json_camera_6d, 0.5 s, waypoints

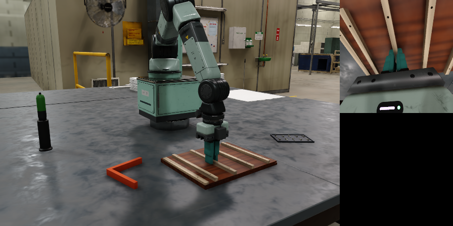R 134 149 897, 0 97 23, 83 -13 54, 9. Camera 371, 0 -97 -22
{"arm": {"position": [0.134, 0.149, 0.897], "rotation": [-0.552, -0.190, 0.812, 0.834, -0.125, 0.538], "gripper": 0.009}}

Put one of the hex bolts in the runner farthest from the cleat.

{"arm": {"position": [0.134, 0.147, 0.897], "rotation": [-0.551, -0.188, 0.813, 0.834, -0.125, 0.537], "gripper": 0.019}}
